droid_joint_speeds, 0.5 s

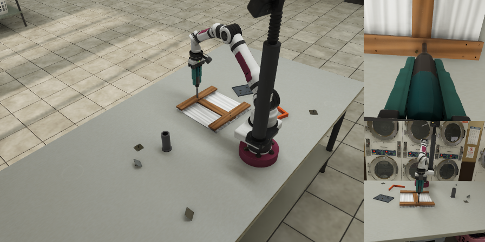R joints 16 44 74 -20 72 -30, 473 -135 133, 0 0 -100, 10 99 0, 27. Camera -442 906 975, 55 -55 -62, -73 -68 -5

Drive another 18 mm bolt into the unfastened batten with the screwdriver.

[0.00, -0.01, 0.01, 0.00, -0.01, 0.00, 1.00]
